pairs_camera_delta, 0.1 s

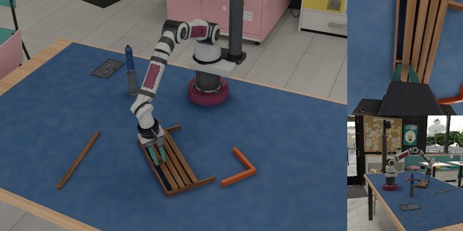R -48 155 1588, 21 73 65, 90 -40 16, 18. Camera 1130, -6 -79 -61

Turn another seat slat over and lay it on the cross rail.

position x=+0 y=+0 z=+0 rotation rx=-0.5 ry=+0.0 rz=+0.0 grip=+14
